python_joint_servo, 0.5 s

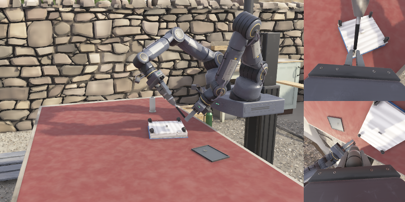R joints -19 66 4 55 14 85 4, 492 95 216, -49 42 -76, 16 -81 -56, 36. L joints 29 38 11 135 -32 -22 145, 406 169 100, 51 -42 -75, -64 -77 0, 10. Torso joints 546. Base. Camera 980 1454 531, -28 -93 -24, -96 29 -2
right.servo_j([-0.335, 1.153, 0.071, 0.954, 0.248, 1.477, 0.067])
right.gripper.move(0.036)
left.servo_j([0.511, 0.671, 0.196, 2.363, -0.551, -0.392, 2.529])
left.gripper.move(0.010)
torso.move(0.546)
base.move(0.000, 0.000, 0.000)

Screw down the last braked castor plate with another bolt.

right.servo_j([-0.331, 1.144, 0.068, 0.921, 0.243, 1.519, 0.073])
right.gripper.move(0.000)
left.servo_j([0.560, 0.622, 0.226, 2.383, -0.586, -0.352, 2.549])
left.gripper.move(0.009)
